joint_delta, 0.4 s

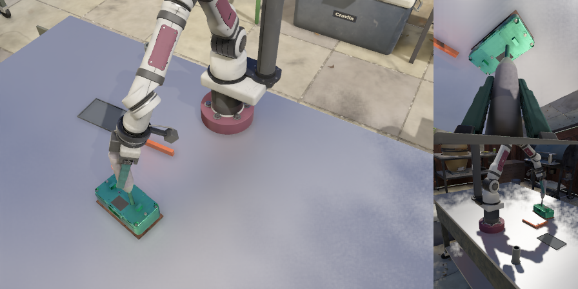R joints -6 24 101 -38 55 59, 443 -27 184, 20 -27 -94, 80 60 0, 37. Camera 783 442 936, -54 -34 -77, -52 86 -1

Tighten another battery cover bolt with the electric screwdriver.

R502496500503503494490
